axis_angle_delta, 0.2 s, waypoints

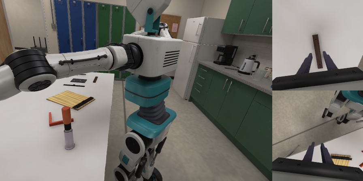R 400 -198 253, 0 0 -100, -22 98 0, 27. L 195 768 49, 1 0 -100, -91 41 -1, 48. Base. Camera -340 669 578, 52 -75 -40, -79 -60 11

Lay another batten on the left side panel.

right position: 0.0 0.0 0.0; rotation: 0.05 1.00 0.04 0.1
left position: 0.0 0.1 -0.6; rotation: 0.95 0.30 0.03 0.3; gripper: 5.2
base: 0.0 0.0 0.0
